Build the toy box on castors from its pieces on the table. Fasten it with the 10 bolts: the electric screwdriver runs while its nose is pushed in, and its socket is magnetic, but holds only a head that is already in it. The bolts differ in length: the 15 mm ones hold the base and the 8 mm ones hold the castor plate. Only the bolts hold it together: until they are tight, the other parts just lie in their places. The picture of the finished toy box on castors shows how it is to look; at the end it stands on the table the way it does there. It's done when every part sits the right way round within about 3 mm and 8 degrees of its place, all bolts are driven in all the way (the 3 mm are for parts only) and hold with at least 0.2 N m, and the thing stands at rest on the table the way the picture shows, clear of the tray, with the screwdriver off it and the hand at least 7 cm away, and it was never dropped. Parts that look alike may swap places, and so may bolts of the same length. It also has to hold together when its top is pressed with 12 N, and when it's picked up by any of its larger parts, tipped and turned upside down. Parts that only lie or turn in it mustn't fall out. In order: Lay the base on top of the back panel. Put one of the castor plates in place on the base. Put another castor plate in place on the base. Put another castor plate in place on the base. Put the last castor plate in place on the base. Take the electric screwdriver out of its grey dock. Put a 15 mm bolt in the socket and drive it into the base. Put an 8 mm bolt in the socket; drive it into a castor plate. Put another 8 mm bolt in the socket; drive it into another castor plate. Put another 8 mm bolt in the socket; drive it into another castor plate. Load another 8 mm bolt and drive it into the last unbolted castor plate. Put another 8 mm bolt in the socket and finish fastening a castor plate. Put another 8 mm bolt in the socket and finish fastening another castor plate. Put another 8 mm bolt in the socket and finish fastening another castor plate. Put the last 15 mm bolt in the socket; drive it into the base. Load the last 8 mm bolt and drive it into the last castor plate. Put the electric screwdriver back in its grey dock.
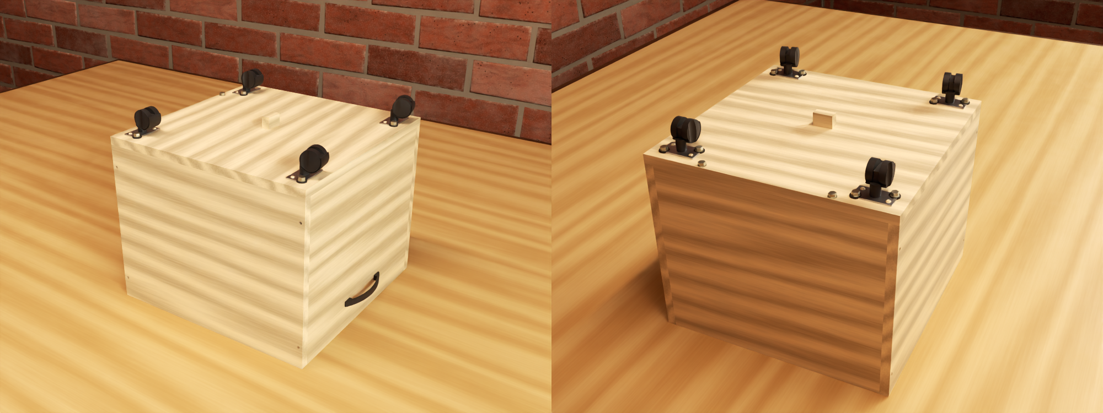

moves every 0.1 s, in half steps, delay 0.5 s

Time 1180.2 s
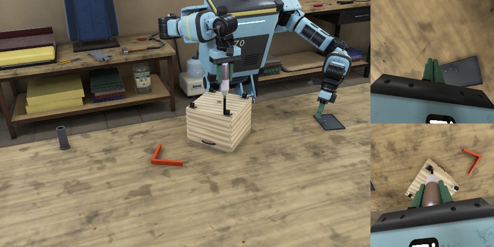C528 R534632588499600500406500466032e480590642 L642697629470594487530522593002e686646709

R498466500 L452470496539420547500
R501448506500504500500 L454472495541422549500
R509430512500506500500 L454472493545426550500
R532438526500504500500 L452470496550428551500
R562468542 L451470500552432552500
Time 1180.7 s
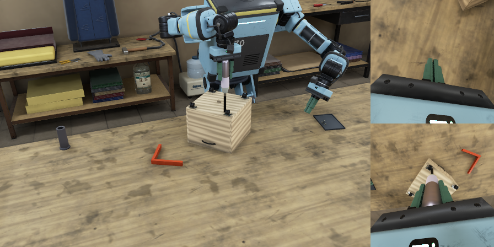C528 R534629588500600500406500466032e481589642 L628689628450583478448491585002e684652712

R581492554e530486496 L451472500556436553500
R583498556 L455472499558440553500e482526510
R581498556e536488494 L455470499561444555500
R582506560 L453476502563448556500
R587490561 L454462495563450558500
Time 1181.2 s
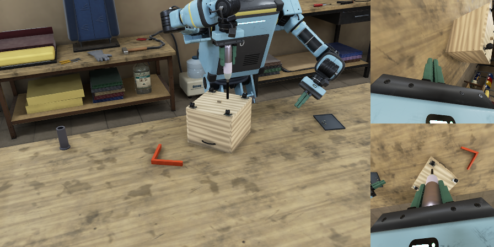C528 R541615594500600500405500468032e485583643 L615681627432567470427435520002e679659715

R583502564 L453470502568454559500
R581498565e551486499 L455466501570460559500
R583498564 L453468502572466560500e468528505
R578500557e558486502 L457470501568470559500
R562512542 L460480504565476554500
